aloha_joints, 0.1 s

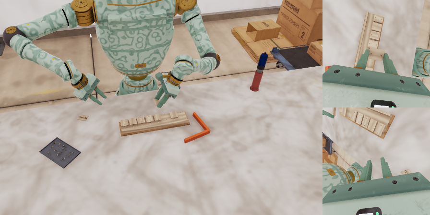R joints 84 74 -92 124 -97 64 -15, 392 -220 872, -1 53 -85, 63 -66 -42, 26. L joints 48 21 -42 108 100 -115 7, 458 31 869, 0 -51 -86, -100 -1 1, 40. Torso joints 270. Base. Camera 1365 -165 1711, -71 16 -69, 22 98 0
[0.838, 0.363, -0.725, 1.889, 1.750, -2.000, 0.125, 0.36, 1.471, 1.284, -1.609, 2.159, -1.692, 1.110, -0.258, 0.23, 0.270, 0.000, 0.000, 0.000]

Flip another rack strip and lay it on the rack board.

[0.970, 0.339, -0.877, 1.832, 1.788, -2.159, 0.296, 0.27, 1.599, 1.308, -1.734, 2.203, -1.908, 1.272, -0.338, 0.23, 0.269, 0.000, 0.000, 0.000]
